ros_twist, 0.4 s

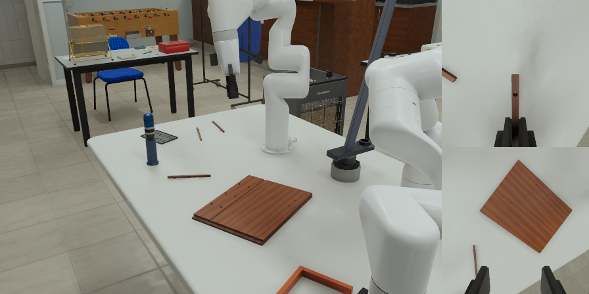R 382 -124 344, -1 21 -98, 44 88 19, 54. L 564 657 89, 0 -4 -100, 96 30 -1, 7. Camera 1018 978 688, -44 -81 -39, -88 48 -3

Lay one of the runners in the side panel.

right_twist: {linear: {x: 0.034, y: 0.009, z: -0.047}, angular: {x: 0.63, y: 0.50, z: -1.24}}
right_gripper: {position: 0.024}
left_twist: {linear: {x: -0.010, y: -0.121, z: 0.135}, angular: {x: -0.46, y: -0.10, z: -0.56}}
left_gripper: {position: 0.000}
